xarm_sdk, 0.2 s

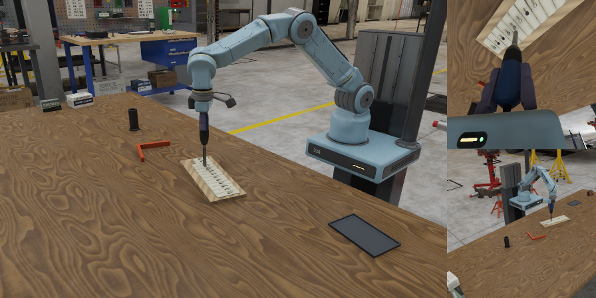R 661 -153 176, 0 0 -100, 71 70 0, 28. Base. Camera 1269 695 551, -58 -71 -40, -78 63 0
arm.set_servo_cartesian([661.1, -153.4, 176.3, -180.0, 0.0, 134.8])
arm.set_gripper_position(334)
base.move(0.0, 0.0, 0.0)

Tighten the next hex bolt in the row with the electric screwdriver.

arm.set_servo_cartesian([658.7, -151.9, 176.3, -179.9, 0.1, 134.8])
arm.set_gripper_position(0)
